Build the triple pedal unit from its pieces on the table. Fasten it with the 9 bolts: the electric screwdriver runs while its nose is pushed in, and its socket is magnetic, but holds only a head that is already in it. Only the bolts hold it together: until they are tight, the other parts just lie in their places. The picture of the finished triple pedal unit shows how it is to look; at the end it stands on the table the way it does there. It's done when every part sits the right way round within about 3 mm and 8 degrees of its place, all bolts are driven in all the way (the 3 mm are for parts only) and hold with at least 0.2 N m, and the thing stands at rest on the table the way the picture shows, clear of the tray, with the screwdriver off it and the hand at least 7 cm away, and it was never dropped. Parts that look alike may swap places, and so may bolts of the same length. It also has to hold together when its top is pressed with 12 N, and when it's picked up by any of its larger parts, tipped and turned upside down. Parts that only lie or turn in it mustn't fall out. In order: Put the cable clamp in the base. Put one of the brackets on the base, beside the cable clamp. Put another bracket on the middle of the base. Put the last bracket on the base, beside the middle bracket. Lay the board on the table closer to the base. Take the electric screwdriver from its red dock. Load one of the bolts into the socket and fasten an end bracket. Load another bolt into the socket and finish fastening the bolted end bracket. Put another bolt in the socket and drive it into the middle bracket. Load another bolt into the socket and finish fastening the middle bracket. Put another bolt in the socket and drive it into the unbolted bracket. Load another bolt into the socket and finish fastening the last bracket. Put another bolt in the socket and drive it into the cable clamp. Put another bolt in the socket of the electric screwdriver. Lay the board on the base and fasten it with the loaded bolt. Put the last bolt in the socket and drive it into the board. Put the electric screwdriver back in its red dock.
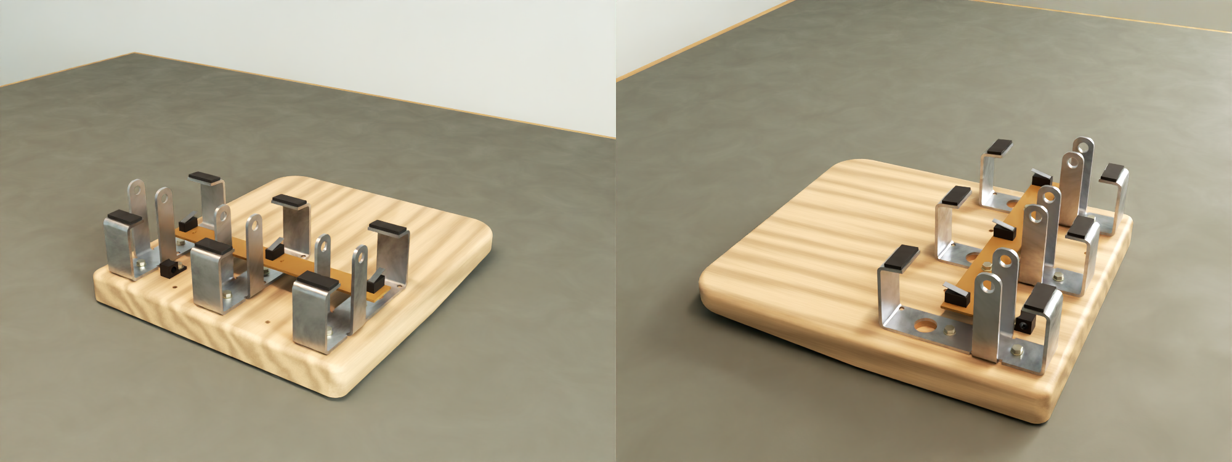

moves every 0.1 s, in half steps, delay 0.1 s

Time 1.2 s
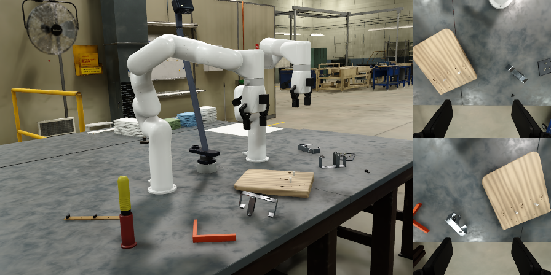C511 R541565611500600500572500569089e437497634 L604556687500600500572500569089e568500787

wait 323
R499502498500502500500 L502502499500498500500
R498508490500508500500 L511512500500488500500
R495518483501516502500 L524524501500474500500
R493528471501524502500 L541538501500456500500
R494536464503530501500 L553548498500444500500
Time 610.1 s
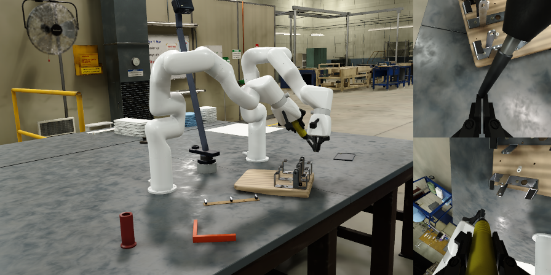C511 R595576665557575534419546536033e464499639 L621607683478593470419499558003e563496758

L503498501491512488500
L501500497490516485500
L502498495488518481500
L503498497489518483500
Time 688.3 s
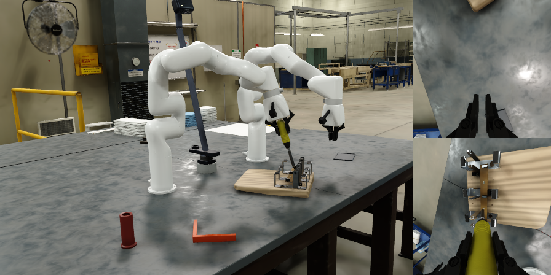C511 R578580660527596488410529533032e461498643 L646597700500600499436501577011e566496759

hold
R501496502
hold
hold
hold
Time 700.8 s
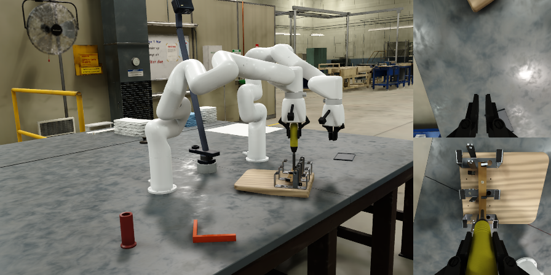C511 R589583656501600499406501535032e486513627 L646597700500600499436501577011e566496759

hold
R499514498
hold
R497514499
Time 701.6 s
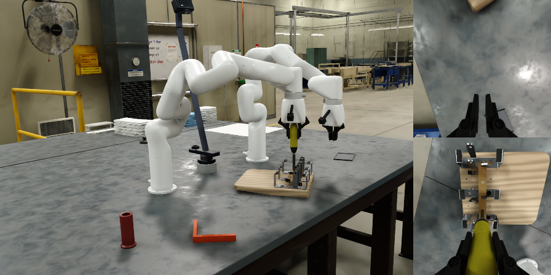C511 R589584656501600498406502535032e486512627 L646597700500600499436501577011e566496759

hold
hold
hold
hold
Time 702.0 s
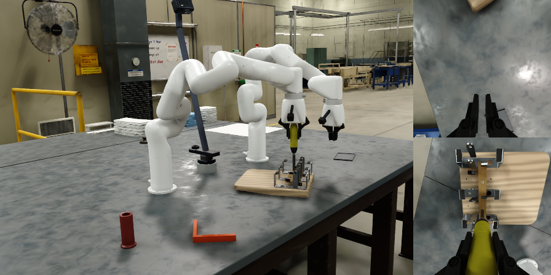C511 R589584656501600498406501535032e486513627 L646597700500600499436501577011e566496759

hold
hold
hold
hold
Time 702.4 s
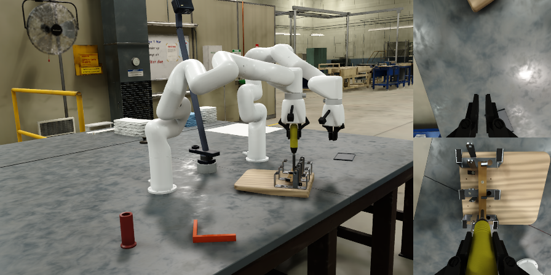C511 R589584656501600498406501535032e486513627 L646597700500600499436501577011e566496759

hold
hold
hold
hold
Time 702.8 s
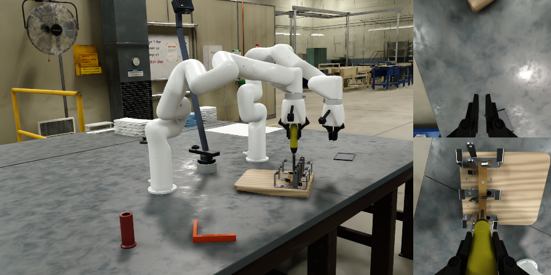C511 R589584656501600498406501534032e486513627 L646597700500600499436501577011e566496759

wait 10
R497508499
R497502499
R497494499
R499490498
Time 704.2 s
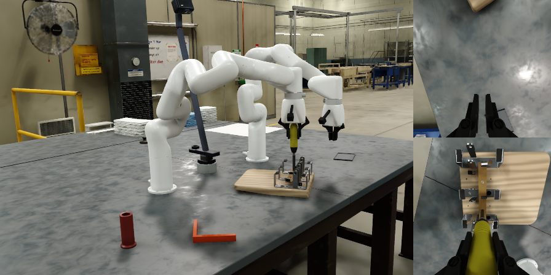C511 R589584656501600498406502535032e486512627 L646597700500600499436501577011e566496759

R500482500
R500466500e503502501
R501452502
R503452501
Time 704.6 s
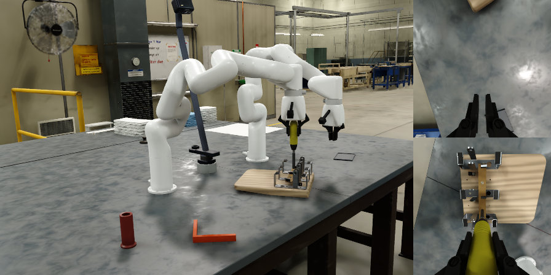C511 R589579656501600498406501535032e486512628 L646597700500600499436501577011e566496759

R503460501
R503466501
R501478502
R501490502
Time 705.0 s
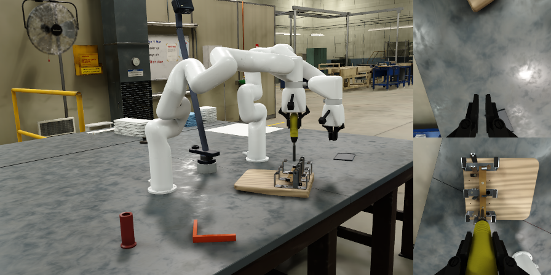C511 R589572656501600498406501535032e486512629 L646597700500600499436501577011e566496759

hold
hold
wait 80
R500490500
R500472500
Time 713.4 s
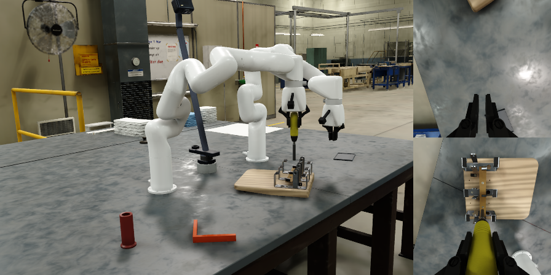C511 R589571656501600498406501535032e486512629 L646597700500600499436501577011e566496759

R493456494500502500500
R477450479500508500500
R456456460500514500500
R435474444500518500500e420456500
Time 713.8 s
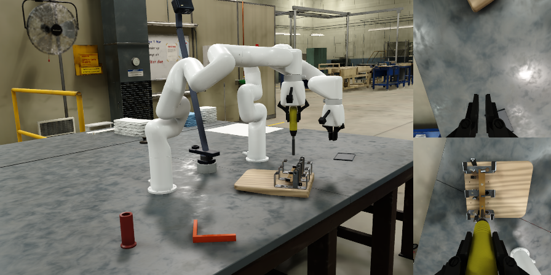C511 R587564654501600498407501537032e483510630 L646597700500600499436501577011e566496759

R421490437500522500500
R415500428501524502500
R415496426501526502500
R417500428501526502500
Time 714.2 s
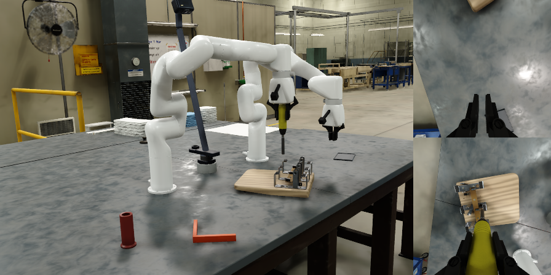C511 R572561641501600498414502551032e465500635 L646597700500600499436500577011e566496759

R419500427501526502500
R419500427501526502500
R417500428500526500500
R416498430498524501500
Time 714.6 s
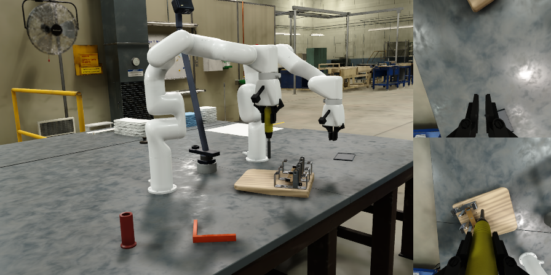C511 R555561626500600499425501566032e452497656 L646597700500600499436501577011e566496759

R418496429498524501500
R417494428500526500500
R416494426500526500500
R417496428501526502500
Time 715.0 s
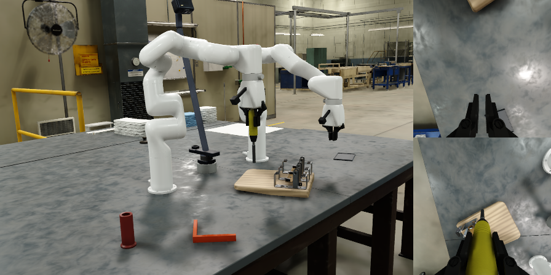C511 R540561613500600498436502577032e447499668 L646597700500600499436501577011e566496759

R419496431501524502500
R415496428499524503500
R413496429498524501500
R413498429500526500500e507504508
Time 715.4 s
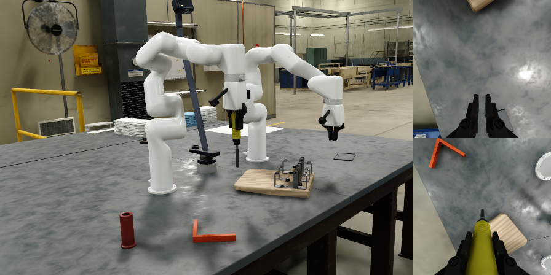C511 R520560596499600499454501589032e445500672 L646597700500600499436501577011e566496759

R419500431500526500500
R419500431501524502500
R416498430500524500500
R419498431500524500500
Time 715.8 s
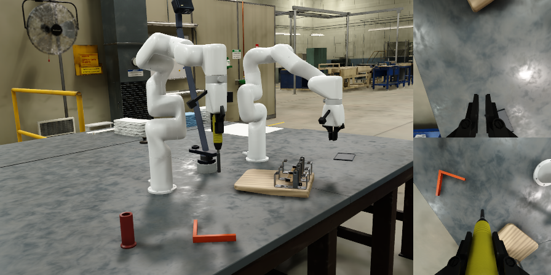C511 R502560580499600499471501596032e447500672 L646597700500600499436501577011e566496759

R418498429498526501500
R420500429498524501500
R416498426498526501500
R415496428500526500500
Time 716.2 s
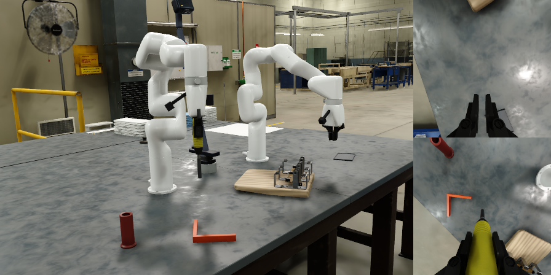C511 R485560565499600499489501599032e448498666 L646597700500600499436501577011e566496759

R415494428500526500500
R415492428500524500500
R421494431500524500500
R423494432498524501500
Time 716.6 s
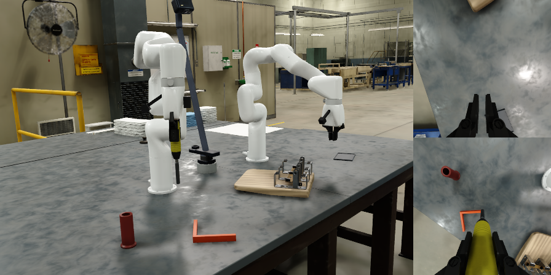C511 R469560552499600500505501600032e448496655 L646597700500600499436501577011e566496759

R424498434498524501500
R423498432498526501500
R419498433500526500500
R418498429500524500500
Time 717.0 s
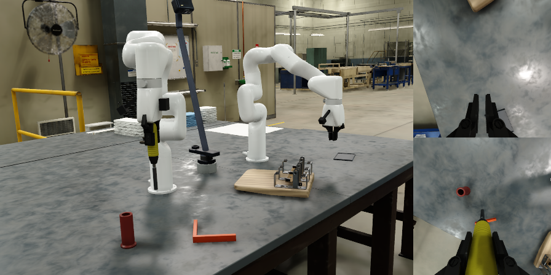C511 R450559536498600499525501597032e445496643 L646597700500600499436501577011e566496759

R419506433500522500500
R436526444500518500500
R455548458498514501500
R480564478
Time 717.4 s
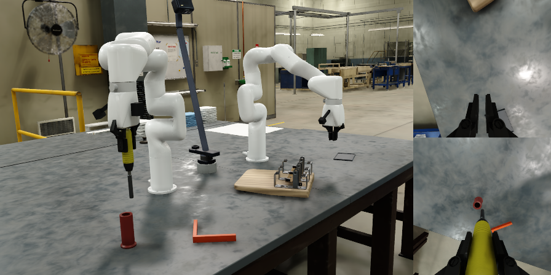C511 R434562522498600500541500591032e441498628 L646597700500600499436501577011e566496759

R498568494498502501500
R505566502
R505564502
R501566502
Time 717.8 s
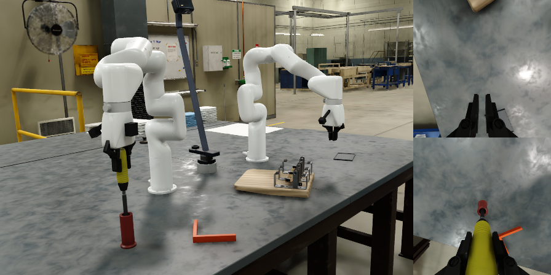C511 R432576519498600500544501590032e440499625 L646597700500600499436501577011e566496759

R501562502
R500550500500500500500
R500538500
R501528502
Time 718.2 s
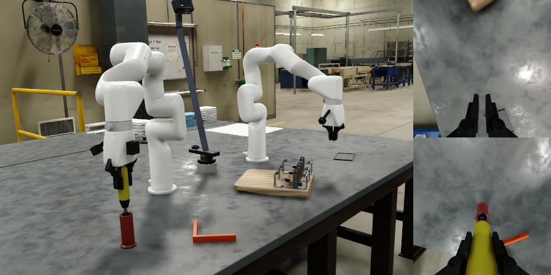C511 R432589519498600500544501590032e440500622 L646597700500600499436501577011e566496759

R500520500
R502516499
R500514500
hold
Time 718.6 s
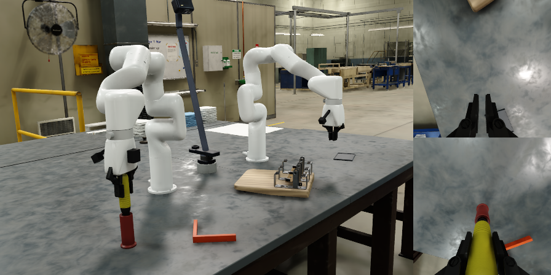C511 R432594519498600500544501590032e440501621 L646597700500600499436501577011e566496759

hold
hold
hold
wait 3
R500500500500500500521
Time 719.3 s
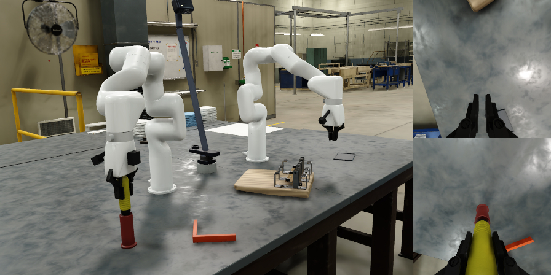C511 R432595519498600500544501590032e439501620 L646597700500600499436501577011e566496759

hold
hold
hold
hold
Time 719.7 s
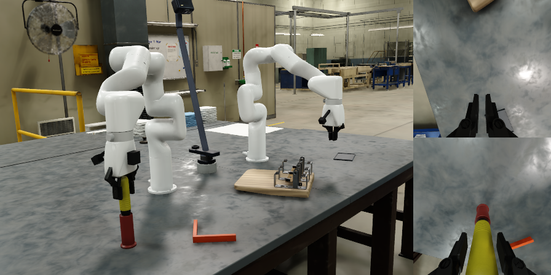C511 R432595519498600500544501590052e439501620 L646597700500600499436501577011e566496759

hold
R501490502
R500472500
R499450498
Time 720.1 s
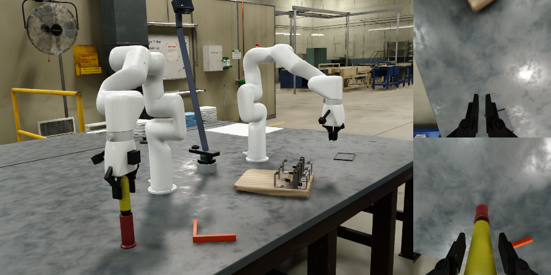C511 R432594519498600500544501590054e440501621 L646597700500600499436501577011e566496759

R500438500
R502432499
R502432499
R500430500
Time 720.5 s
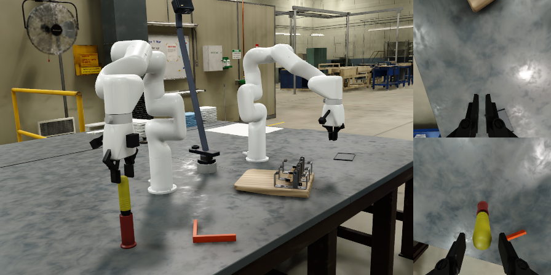C511 R432581519498600500544501590054e440500624 L646597700500600499436501577011e566496759

R498420501
R498428501
R500446500
R500468500
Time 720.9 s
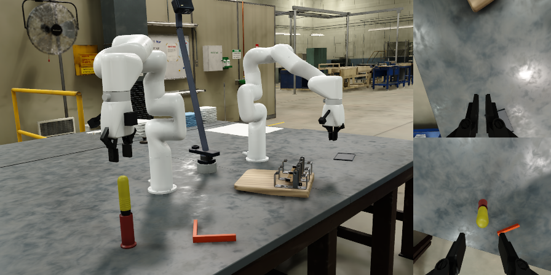C511 R431565519498600499544502590054e441499626 L646597700500600499436501577011e566496759

hold
hold
hold
hold
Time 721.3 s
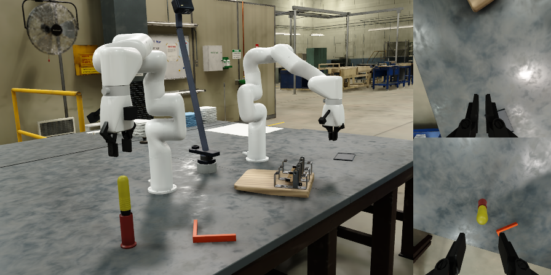C511 R431563519498600500544501590054e441499626 L646597700500600499436501577011e566496759

hold
hold
hold
hold
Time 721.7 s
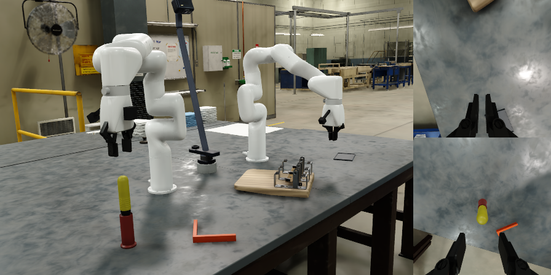C511 R431563519498600500544501590054e441499625 L646597700500600499436501577011e566496759

hold
hold
hold
hold
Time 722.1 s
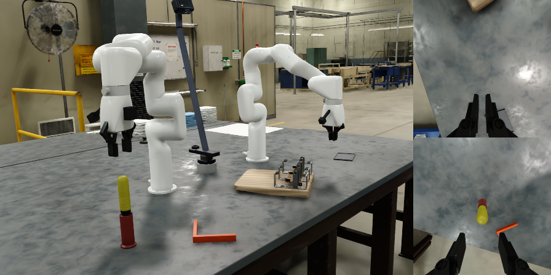C511 R431563519498600500544501590054e441499625 L646597700500600499436501577011e566496759

done
